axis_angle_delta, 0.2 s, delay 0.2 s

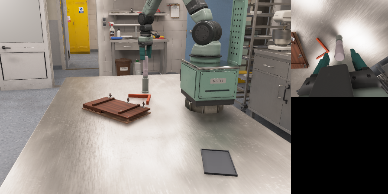R 255 -341 223, 0 0 -100, -62 -78 0, 70. Camera 513 1210 443, -16 -94 -29, -99 16 0

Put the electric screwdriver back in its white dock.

position: 0.0 0.0 3.7; rotation: 0.77 0.64 -0.01 0.2; gripper: 7.0
